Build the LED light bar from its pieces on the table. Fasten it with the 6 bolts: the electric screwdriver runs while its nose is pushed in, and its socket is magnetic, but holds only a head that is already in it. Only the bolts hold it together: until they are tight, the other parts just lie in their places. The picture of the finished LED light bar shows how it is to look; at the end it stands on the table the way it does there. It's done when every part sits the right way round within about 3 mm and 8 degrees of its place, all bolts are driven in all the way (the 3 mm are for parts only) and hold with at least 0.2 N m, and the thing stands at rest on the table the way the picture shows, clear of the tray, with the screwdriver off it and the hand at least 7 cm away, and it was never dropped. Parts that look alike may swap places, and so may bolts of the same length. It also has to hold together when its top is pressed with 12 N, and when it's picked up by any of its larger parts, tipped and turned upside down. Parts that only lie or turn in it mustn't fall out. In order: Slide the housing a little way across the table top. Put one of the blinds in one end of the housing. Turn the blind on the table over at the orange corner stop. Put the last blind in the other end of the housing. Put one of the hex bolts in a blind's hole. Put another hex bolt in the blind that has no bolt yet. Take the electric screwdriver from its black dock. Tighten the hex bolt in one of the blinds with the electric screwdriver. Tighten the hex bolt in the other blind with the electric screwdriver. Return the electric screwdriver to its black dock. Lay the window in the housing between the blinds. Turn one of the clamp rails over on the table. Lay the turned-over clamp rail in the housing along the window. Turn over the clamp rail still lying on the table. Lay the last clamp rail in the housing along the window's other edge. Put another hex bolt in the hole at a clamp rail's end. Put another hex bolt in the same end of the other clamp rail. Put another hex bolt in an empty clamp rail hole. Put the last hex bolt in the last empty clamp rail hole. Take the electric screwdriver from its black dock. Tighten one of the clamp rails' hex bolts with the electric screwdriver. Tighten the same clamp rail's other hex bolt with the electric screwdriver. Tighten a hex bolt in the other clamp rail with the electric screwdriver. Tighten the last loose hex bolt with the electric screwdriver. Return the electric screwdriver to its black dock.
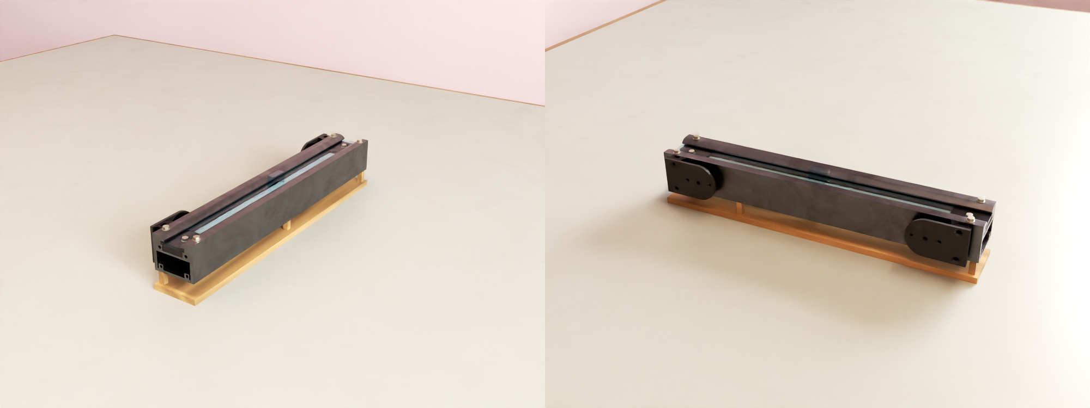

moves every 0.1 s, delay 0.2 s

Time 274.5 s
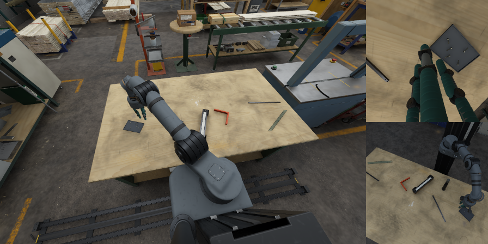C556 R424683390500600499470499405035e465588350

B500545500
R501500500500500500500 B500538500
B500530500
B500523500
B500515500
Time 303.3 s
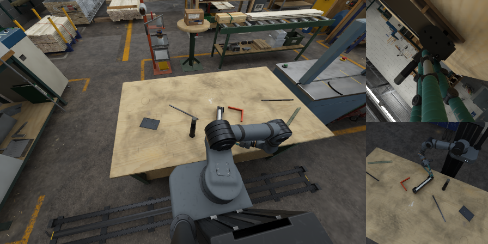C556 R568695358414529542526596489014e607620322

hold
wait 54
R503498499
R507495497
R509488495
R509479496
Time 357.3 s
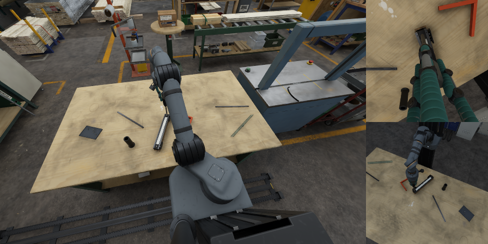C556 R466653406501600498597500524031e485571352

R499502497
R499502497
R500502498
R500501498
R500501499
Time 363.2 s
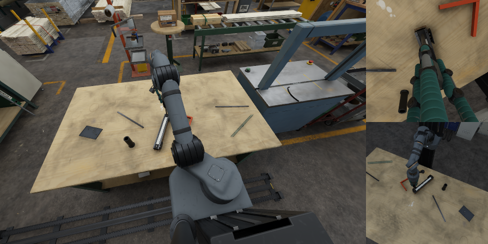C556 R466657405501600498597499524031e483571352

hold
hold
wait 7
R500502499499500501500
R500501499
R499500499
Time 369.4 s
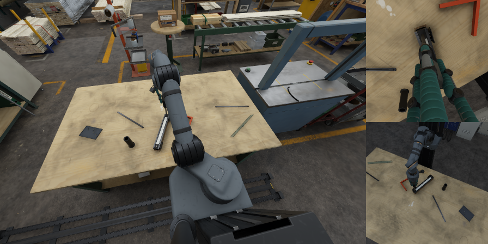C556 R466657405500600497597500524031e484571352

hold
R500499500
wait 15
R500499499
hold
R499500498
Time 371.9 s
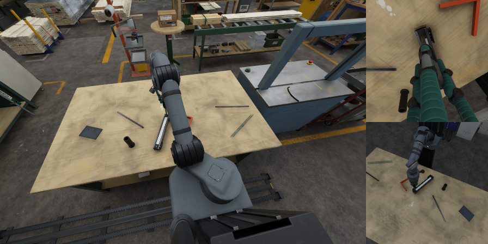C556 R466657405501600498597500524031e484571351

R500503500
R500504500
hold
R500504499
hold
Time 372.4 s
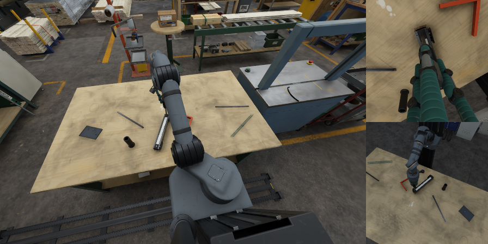C556 R466657405500600498597500524031e484571351

hold
R500504500
hold
hold
hold
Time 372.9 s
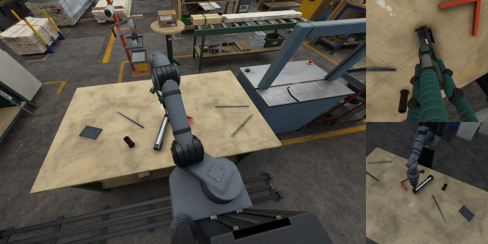C556 R466658405500600498597500524031e484571351

hold
R500504500
hold
hold
hold
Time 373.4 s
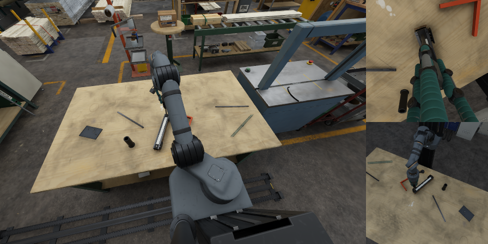C556 R466658405500600498597500524031e484571352

hold
R500504500
hold
hold
R500504500
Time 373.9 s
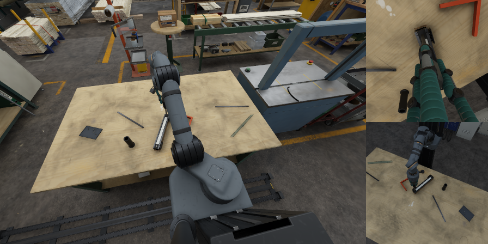C556 R466658405500600498597500524031e484571352

hold
hold
hold
hold
hold
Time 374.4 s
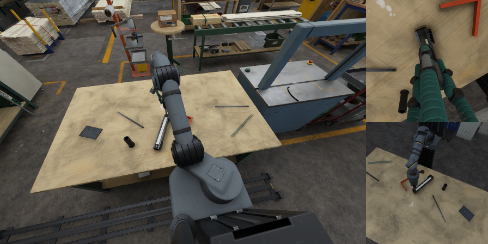C556 R466658405500600498597500524031e484571352

R500504500
hold
hold
R500504500
hold
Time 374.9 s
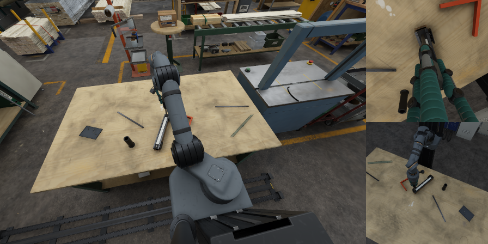C556 R466658405500600498597500524031e484571352

hold
hold
R500504500
hold
hold
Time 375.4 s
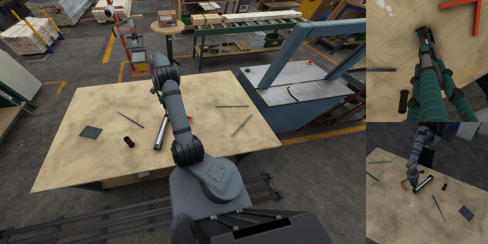C556 R466658405500600498597500524031e484572352

R500504500
hold
hold
R500504500
hold
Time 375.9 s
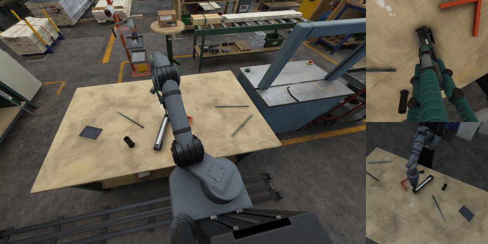C556 R466659405500600498597500524031e484572352

hold
R500505500
hold
hold
hold
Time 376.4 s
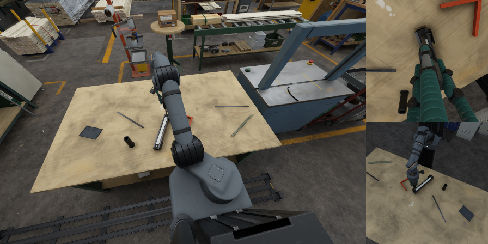C556 R466659405500600498597500524031e483572352

R499504500
hold
hold
R500504499
hold
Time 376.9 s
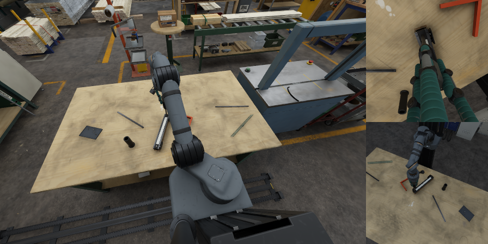C556 R466659405501600498597500524031e483572352

R500504500
hold
R500505500
hold
hold
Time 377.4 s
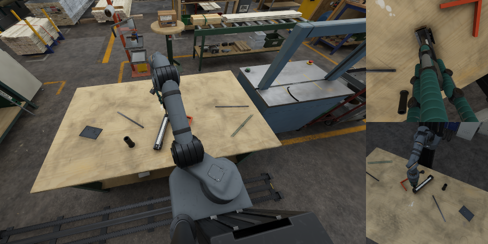C556 R466659405500600498597500524031e483572352

R500505500
hold
hold
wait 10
R500503500
R500501500
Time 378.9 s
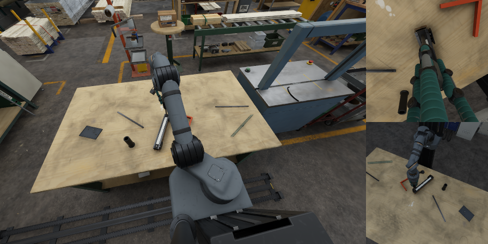C556 R466659405500600498597500524031e483572352

R500499500
R500498500
R500498500
R500497499
R500497499500497500500
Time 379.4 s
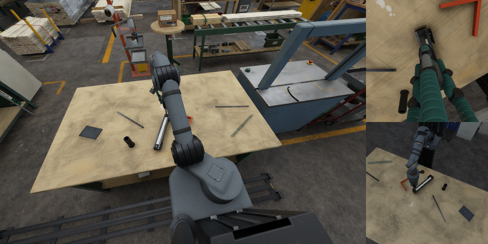C556 R466658405500600498597500524031e484571352

R500497499500494500500
R500497500500497500500
R500497500499504500500
R500497500499503500500
R500498499500496501500
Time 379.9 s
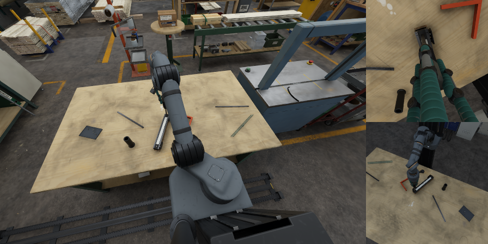C556 R466658404501600498596500529031e484571351

R501499500501495501500
R500499500500497500500
hold
hold
hold
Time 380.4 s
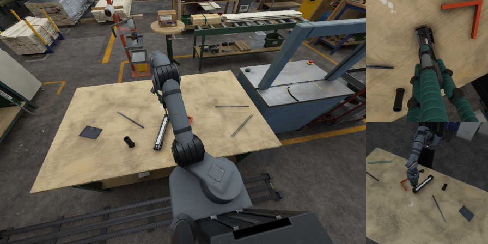C556 R466657405500600497595501531031e484571352

hold
hold
hold
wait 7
R500495499
R498488497
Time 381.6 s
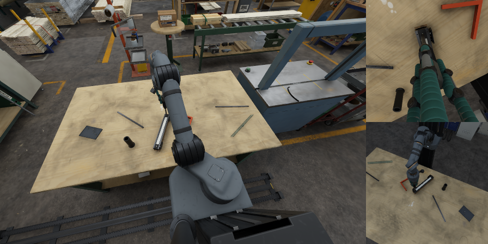C556 R466658405500600497595501531031e484571352

R490484489
R478486478
R468488469
R465488466
R465488466
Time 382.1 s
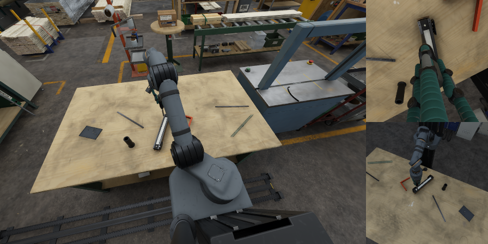C556 R461652400500600497595501531031e481567347

R466488466500500500500
R466488466
R466488466
R465488465e481498475
R464489465
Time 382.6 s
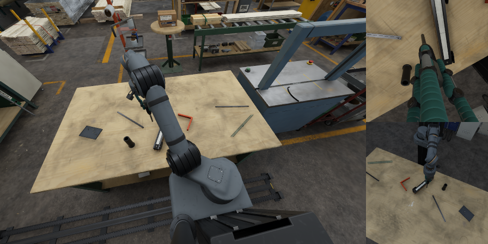C556 R440646380501600498595500531031e472561333

R464488465
R464486465
R465486466500500500500
R465487466
R465491467
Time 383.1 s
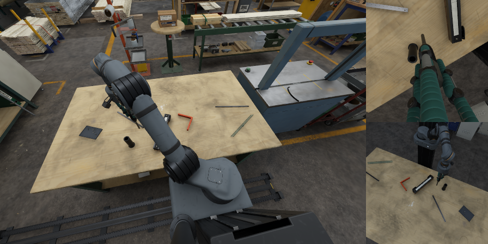C556 R421639360501600498595500531031e462560320

R466494468
R474501475
R486509486
R496511495
hold
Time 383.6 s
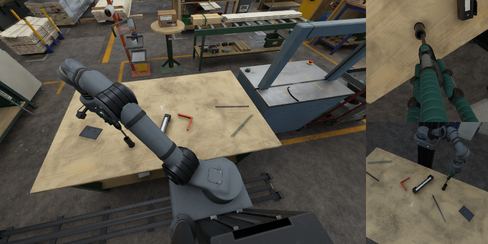C556 R404637345502600498595499531031e452563312

hold
R500499500
hold
hold
hold
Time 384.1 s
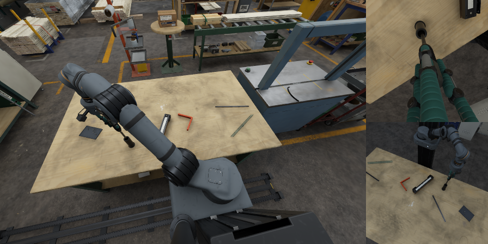C556 R404640344501600498595500531031e451563311

hold
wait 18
R499503500
R498507500
R499510500
R500511500
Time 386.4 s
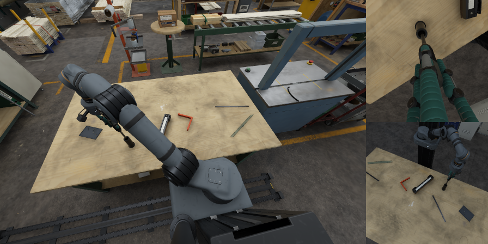C556 R403641344501600498595500531031e451564311

R500517500
R500523500
R500528500
R500530500
R500531499e494514498
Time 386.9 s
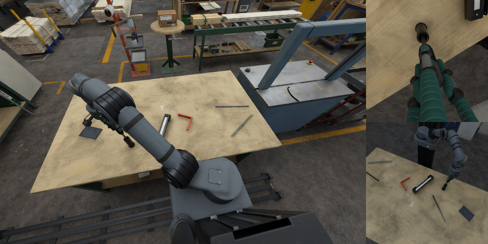C556 R403651344501600498595500531031e449566311

R500529499
R500522499
R500513500
R501508500
R500506500500500500519
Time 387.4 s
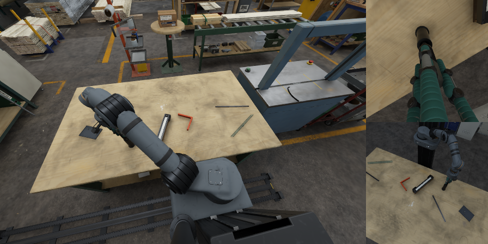C556 R403665344501600498595500531031e447573311

R500503500
R500501500
hold
hold
hold
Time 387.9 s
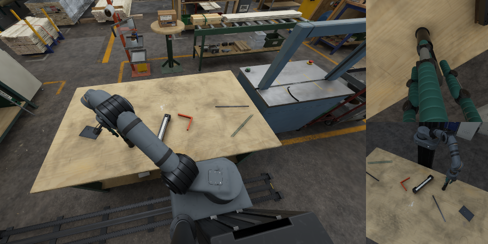C556 R403668344501600498595500531050e446574312

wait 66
R500499500
R500493500
R500484501
R500470501
R502459501
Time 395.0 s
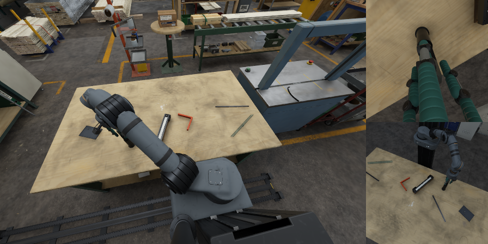C556 R403666344501600498595500531050e446573312

R509456502
R519459504
R532468506
R544476508
R550481509500501499500
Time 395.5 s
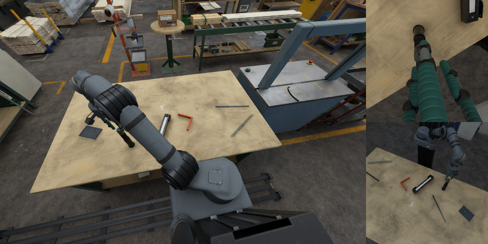C556 R408645345500600498595500531050e452563311

R552483509500502499500
R551485509499504499500
R550488510499506499500e526486494
R552492511500509498500
R552496509500511498500
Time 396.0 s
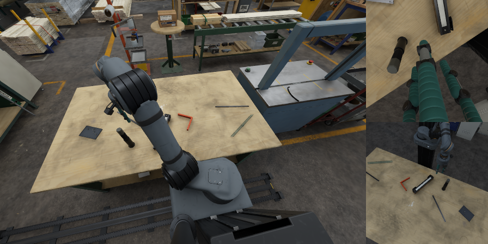C556 R432636350500600498596501528050e470549308

R553499510500513499500
R553501511500515499500
R553502510500515499500
R552502510500516498500
R552501511500516498500
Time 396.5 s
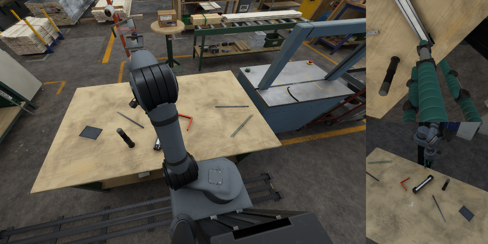C556 R460634355499600499600501506050e484543305

R552500512500515499500
R552500511500515500500
R551500509499516499500
R551500510500516499500
R550501511500515499500
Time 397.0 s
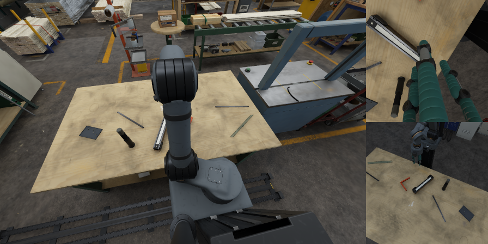C556 R491634362499600499597500474050e495541307

R551501511500515499500
R552500511500516499500
R551500510500515499500
R550501509500515499500e520506515
R551500510501515500500
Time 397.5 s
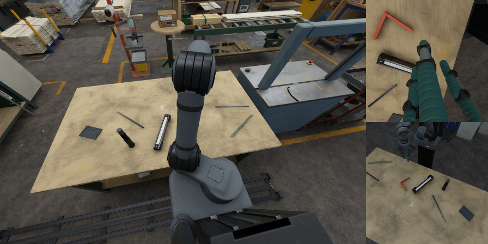C556 R519635368500600499585500447050e506541313

R552500510501515500500
R552500511500515499500
R551500511500516499500
R550500511501516499500
R551499510501515499500
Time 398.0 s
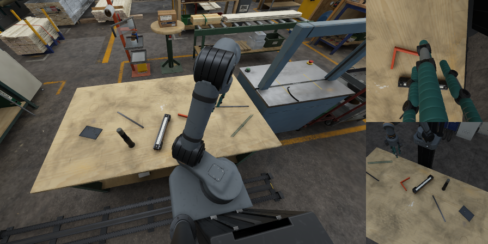C556 R547635374499600499566500425050e519544323

R552499510500515500500
R553500511500515500500
R553502511501515500500
R551505510501514499503
R548512509501512499500
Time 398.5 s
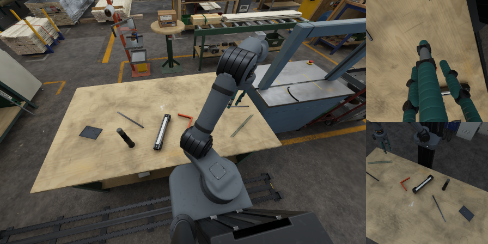C556 R572634379499600499544499410050e538548334

R545521510501509499496e534523516
R540530510501506500500
R534537508501503499494
R529540508501501499500
R526542507
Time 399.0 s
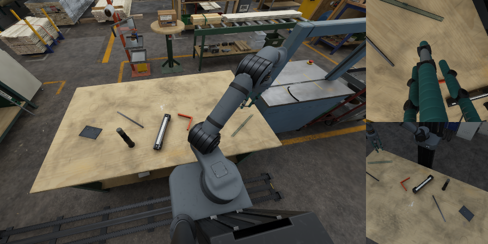C556 R600645385498600499524499403046e558559344

R526543507
R527544507502500499496
R528545507
R527544507
R524544507
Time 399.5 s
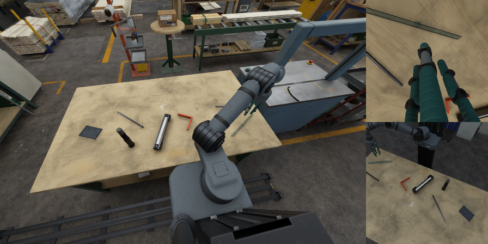C556 R615668388499600499523500403042e573574351

R520542505
R513534503
R505523502501499499503e503519502
R500512501
hold
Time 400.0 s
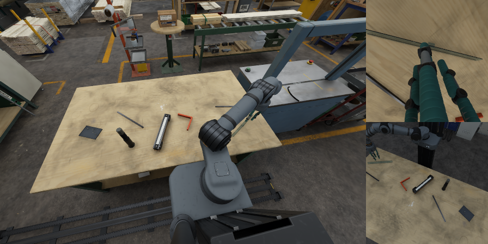C556 R626689390499600499523500403041e585591355

hold
R500500500500500500503
R500500500500500500496
hold
hold
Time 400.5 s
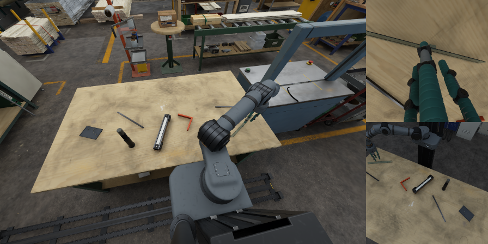C556 R626692390499600500524500403045e585595355

hold
hold
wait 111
R500501500500502500503
R500502501500508500503
R500504501500514500492
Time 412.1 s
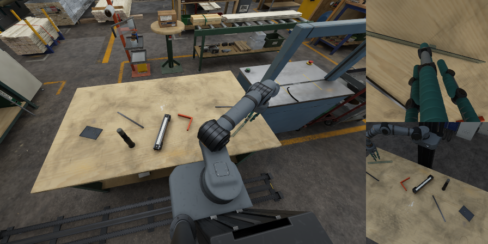C556 R626692390499600500524500403040e585595355

R501507502500520500500
R502508502500524500485
R501509502500526500500
R500510502500522500500
R500512502500513499500
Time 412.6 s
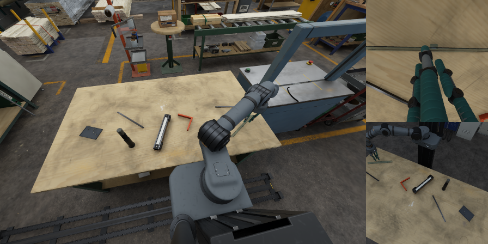C556 R626695391499600500494500400026e585598356

R500514501501506499500
R500513500
R500510500500500500503
R501508501
R500509501500500500497
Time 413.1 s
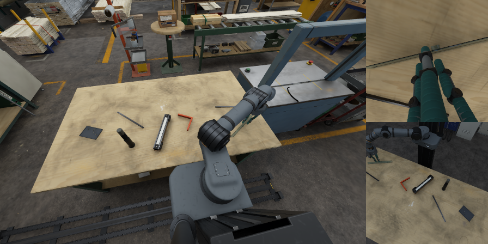C556 R626702392499600500472500404027e586604356

R500509500
R500507500
R498504501
R497501503
R496498504
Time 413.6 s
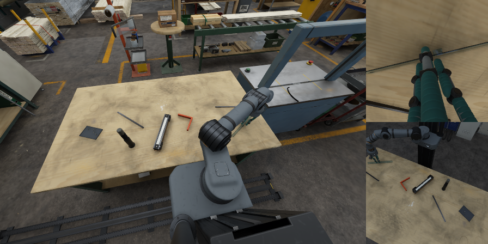C556 R626706392499600500472500404026e586607357

R497497504
R496497504
R496498504
R495499504
R496500505
